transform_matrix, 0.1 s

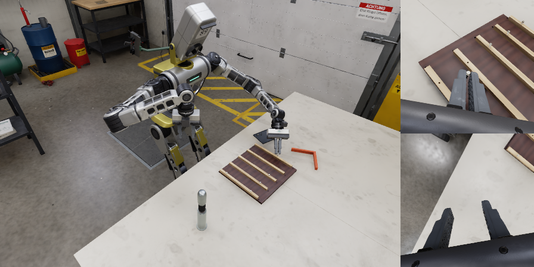R 328 -291 308, 0 0 -100, 76 65 0, 44. L 599 118 83, 47 -63 -62, -83 -56 -6, 6. Base. Camera 929 -897 1011, -51 59 -63, 76 65 0
right matrix: -0.646 0.763 -0.003 0.328 0.763 0.646 0.000 -0.291 0.002 -0.002 -1.000 0.308; gripper: 0.044
left matrix: 0.310 -0.828 0.467 0.599 -0.538 -0.558 -0.631 0.118 0.783 -0.056 -0.619 0.083; gripper: 0.006
base: 0.000 0.000 0.000

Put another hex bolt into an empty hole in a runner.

right matrix: -0.646 0.763 -0.004 0.328 0.763 0.646 0.001 -0.291 0.003 -0.002 -1.000 0.308
left matrix: 0.324 -0.822 0.468 0.607 -0.511 -0.568 -0.645 0.103 0.796 -0.030 -0.605 0.067; gripper: 0.000
